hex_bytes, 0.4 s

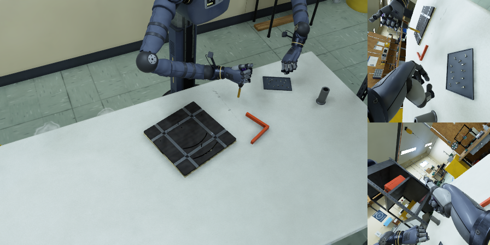R 319 1107 1261, 91 -12 40, 38 -15 -91, 0, tips 66 95 80, 21 38 74, 5 33 66, -11 31 64, -29 43 73. L 544 1268 1387, 26 90 -35, 79 1 62, 1, tips 18 -35 106, 18 -59 108, 7 -44 74, -10 -40 66, -21 -39 59. Base. Camera 1369, 0 77 64, 100 0 0

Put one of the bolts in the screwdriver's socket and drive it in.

8027FE7F57FF8007F3FFF8008008008008008008008008008008008008008008007578238CB76AB09643FC5800800800800800800800800800800800800800800800800800800
